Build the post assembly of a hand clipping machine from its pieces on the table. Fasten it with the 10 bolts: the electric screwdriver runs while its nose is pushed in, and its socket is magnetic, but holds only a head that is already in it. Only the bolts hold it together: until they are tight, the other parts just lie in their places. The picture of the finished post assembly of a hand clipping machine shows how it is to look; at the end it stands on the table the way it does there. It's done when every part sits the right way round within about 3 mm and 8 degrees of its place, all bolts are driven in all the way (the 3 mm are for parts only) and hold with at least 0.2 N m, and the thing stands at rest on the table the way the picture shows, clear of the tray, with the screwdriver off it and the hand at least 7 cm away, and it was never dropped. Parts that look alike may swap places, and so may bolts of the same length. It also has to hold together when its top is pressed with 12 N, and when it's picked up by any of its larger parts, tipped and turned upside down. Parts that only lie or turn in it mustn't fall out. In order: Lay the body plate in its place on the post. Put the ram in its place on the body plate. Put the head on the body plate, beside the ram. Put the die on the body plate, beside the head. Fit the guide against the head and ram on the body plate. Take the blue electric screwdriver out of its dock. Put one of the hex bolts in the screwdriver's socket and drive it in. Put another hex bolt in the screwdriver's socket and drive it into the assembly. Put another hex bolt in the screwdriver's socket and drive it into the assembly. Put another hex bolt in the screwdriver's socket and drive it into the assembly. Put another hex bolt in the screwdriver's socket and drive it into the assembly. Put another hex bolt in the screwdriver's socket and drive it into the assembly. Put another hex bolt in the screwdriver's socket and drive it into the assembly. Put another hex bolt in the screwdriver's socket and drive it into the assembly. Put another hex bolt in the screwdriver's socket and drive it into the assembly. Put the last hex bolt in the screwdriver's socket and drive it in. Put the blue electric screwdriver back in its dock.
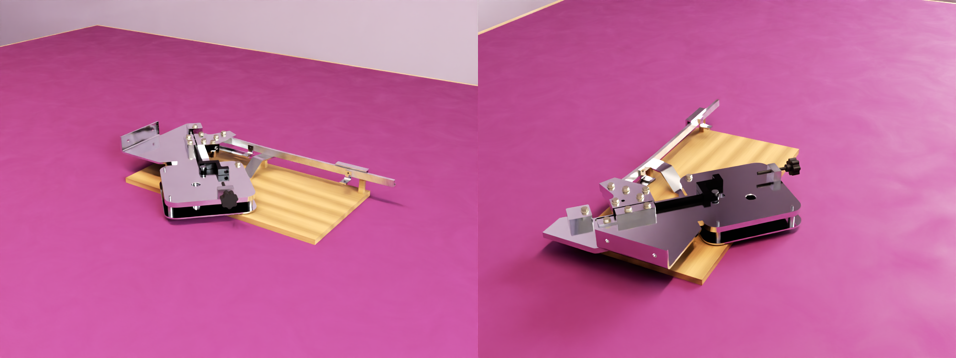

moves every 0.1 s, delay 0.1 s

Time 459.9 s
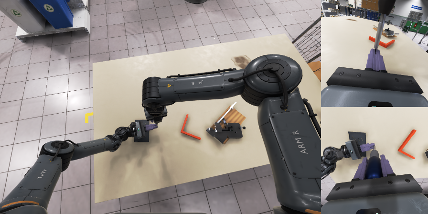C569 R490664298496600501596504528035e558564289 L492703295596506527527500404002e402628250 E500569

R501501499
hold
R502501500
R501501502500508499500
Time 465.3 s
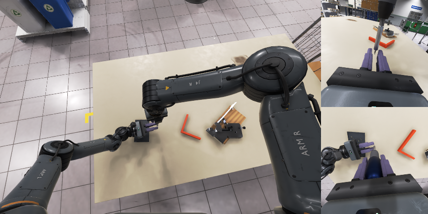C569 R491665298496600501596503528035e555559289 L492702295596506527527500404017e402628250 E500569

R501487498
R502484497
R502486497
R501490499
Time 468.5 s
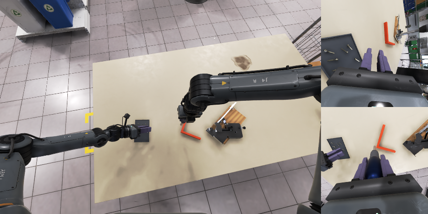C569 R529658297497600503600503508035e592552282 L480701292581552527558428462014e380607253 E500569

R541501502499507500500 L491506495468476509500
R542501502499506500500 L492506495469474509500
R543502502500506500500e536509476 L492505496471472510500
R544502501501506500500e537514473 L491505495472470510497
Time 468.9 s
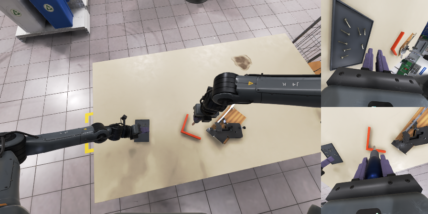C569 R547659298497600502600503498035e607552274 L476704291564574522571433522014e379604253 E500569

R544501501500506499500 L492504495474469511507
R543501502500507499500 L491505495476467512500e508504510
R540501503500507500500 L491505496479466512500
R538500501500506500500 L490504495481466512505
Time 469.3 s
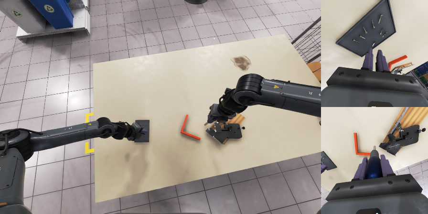C569 R567661299497600503599503488035e622558262 L471708288541590514555463575014e382605256 E500569

R540500501500506500500 L491503495483465513500
R539505501500506500500 L491504495485463514500e521508512
R531511501500505500500e512511483 L491504494488464514500
R519515501500503499500 L491504496491468513500
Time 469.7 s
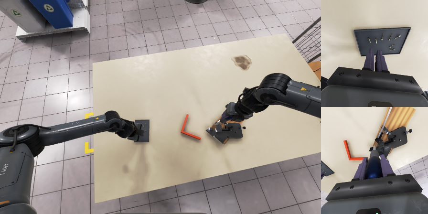C569 R584661299497600503598503479035e630559251 L466708285517598506511492599009e388607260 E500569

R508514500 L493503497494476510500
R501510501501500500500 L497501498496485506500
hold
L500501500
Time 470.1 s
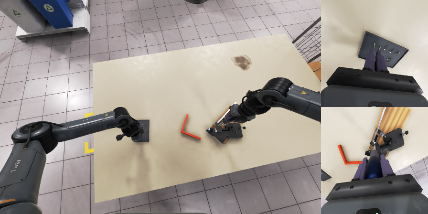C569 R589667300498600503597503476035e631563249 L463709283502600500475501597009e396611263 E500569

hold
R500499500
hold
hold
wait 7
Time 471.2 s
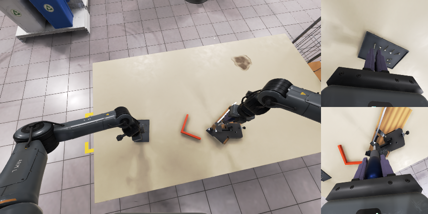C569 R589668299498600504597503476035e631563249 L463709283501600499474501597009e396611263 E500569

hold
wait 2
R502499500
R503499499
R503499499
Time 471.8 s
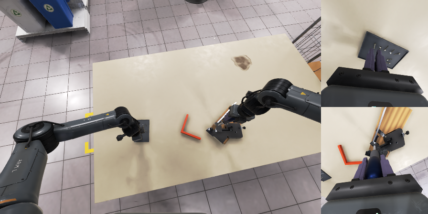C569 R590668299498600504597503476035e632563249 L463709283501600499474501597009e396611263 E500569

hold
R501500500
R501501500
R500502500
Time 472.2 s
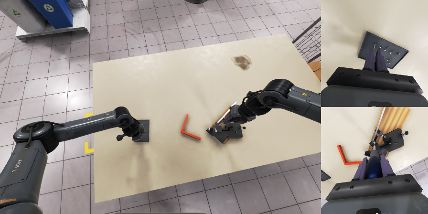C569 R590668299498600504597503476035e632563248 L463709283501600499474501597009e396611263 E500569

R500502501
R500502501
R500501500
R500501500
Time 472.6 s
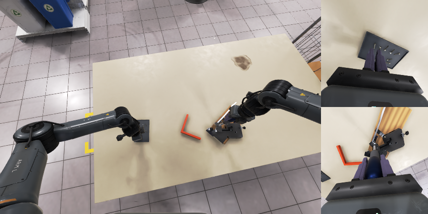C569 R590669299498600504597503476035e632564249 L463709283501600499474501597009e396611263 E500569

hold
hold
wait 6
R499500500
R499499500
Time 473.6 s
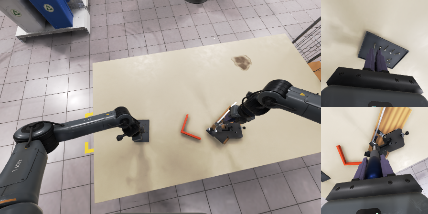C569 R590669299498600503597503476035e632564249 L463709283501600499474501597009e396611263 E500569

R499498500
R499498501
R499499501
R499500501
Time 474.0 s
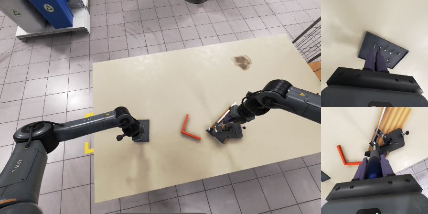C569 R590669299498600504597503476035e632564249 L463709283501600499474501597009e396611263 E500569

R499499499
R500499498
R502500499
R503500500
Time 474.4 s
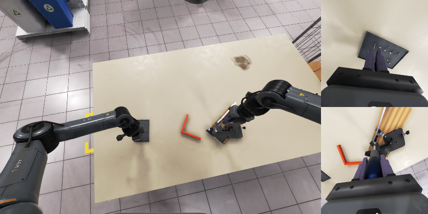C569 R590669299498600504597503476035e632564249 L463709283501600499474501597009e396611263 E500569

R503499501
R502499502
R500500503
R498500502
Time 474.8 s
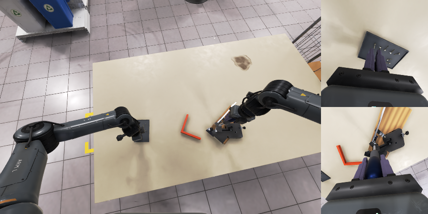C569 R591669299497600504597503476035e632564249 L463709283501600499474501597009e396611263 E500569

hold
R498499499
R499499498
R500499498
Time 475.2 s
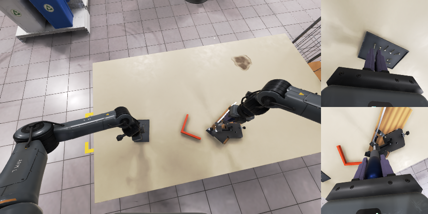C569 R590669299498600503597503476035e631564249 L463709283501600499474501597009e396611263 E500569

R501499499
R502499500
R502499501
R501499502
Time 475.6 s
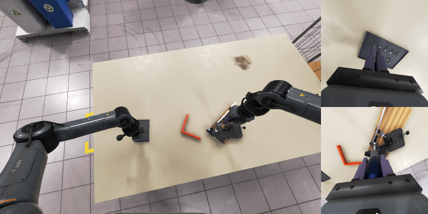C569 R590669299498600504597503476035e632564248 L463709283501600499474501597009e396611263 E500569

hold
R499499501
R499500500
hold
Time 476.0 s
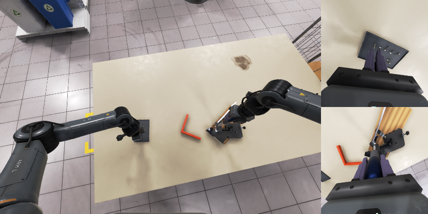C569 R590669299498600503597503476035e632564249 L463709283501600499474501597009e396611263 E500569

R500500500
hold
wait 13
R500500500
R500502500
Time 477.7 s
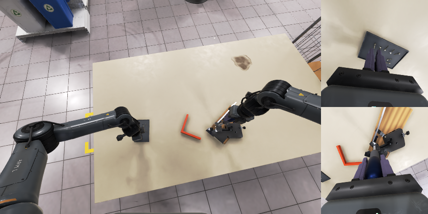C569 R590670299498600504597503476035e632564249 L463709283501600499474501597009e396611263 E500569

R500502500
R500501500
hold
R501500501
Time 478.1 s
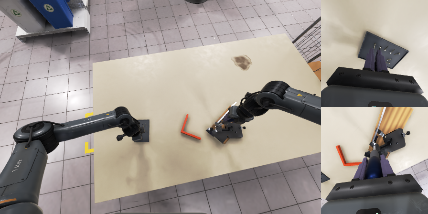C569 R590671299498600504597503476035e631565249 L463709283501600499474501597009e396611263 E500569

hold
R500499500
hold
R500500500e502510496
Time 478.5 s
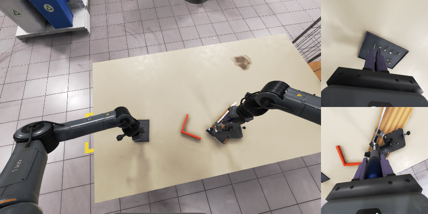C569 R590671299498600504597503476035e631565249 L463709283501600499474501597009e396611263 E500569

R500501501
R500501500 L500500500
R500501500 L500505500
R501502500 L500512500
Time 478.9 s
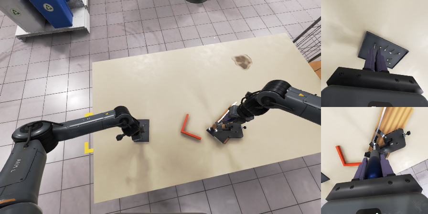C569 R590670299498600503597503476035e632566248 L463708284501600499474501597009e396610263 E500569

R500503500 L500515499
L500513498
R500502500 L500510499
L500506500
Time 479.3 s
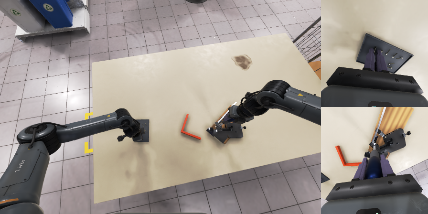C569 R590670299498600503597503476035e632566249 L463714283501600499474501597009e397613262 E500569

L500503500500499500500
R500503500 L500502500500499500497
hold
hold
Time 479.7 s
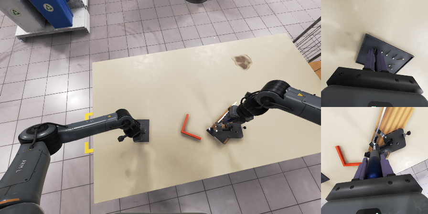C569 R590671299498600503597503476035e632566249 L463715283501600499473501596008e397613262 E500569

L500502500500500500507
hold
R500503500 L500502498500500500497
hold
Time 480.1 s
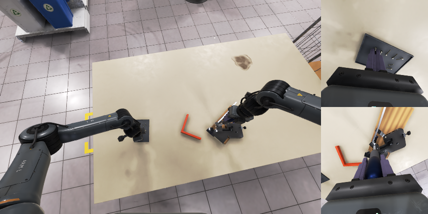C569 R590671299498600503597503476035e632566249 L463715283501600499473501596002e398613262 E500569

L500502499500500500497
hold
hold
hold
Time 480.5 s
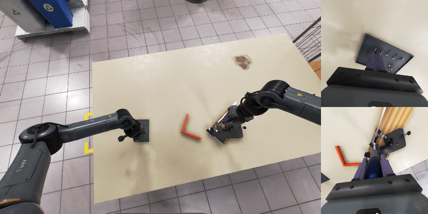C569 R590671299498600503597503476035e631566249 L463715283500600499473501596001e398613262 E500569

hold
L500502499500500499507
hold
hold
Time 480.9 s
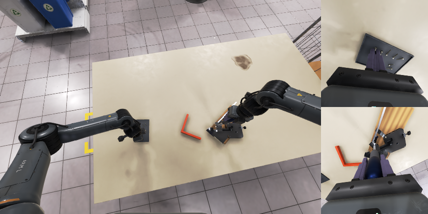C569 R590671299498600503597503476035e631566249 L463715283501600499473501596002e398613262 E500569

hold
R500503500
hold
hold
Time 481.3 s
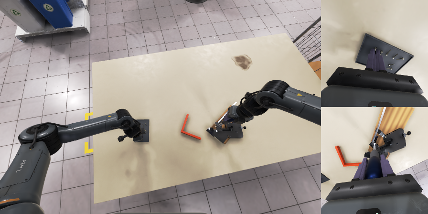C569 R590671299498600503597503476035e631566249 L463715283501600499473501596002e397613262 E500569

hold
hold
R500503499
hold
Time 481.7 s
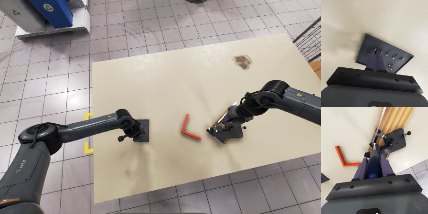C569 R590671299498600503597503476035e631566249 L463715283501600499473501596002e397613262 E500569

hold
L500500499
R500503500 L499494499
L500485499500502499500
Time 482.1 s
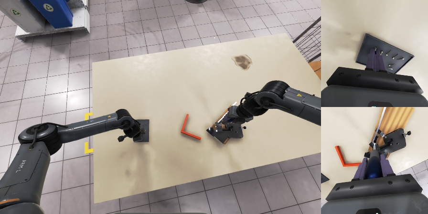C569 R590671299498600503597503476035e631566249 L463714283501600499473501596002e397613262 E500569

L501475501501506498500
L504474503503512495500
R500503500 L506483504505522492500
L507493504507529489500
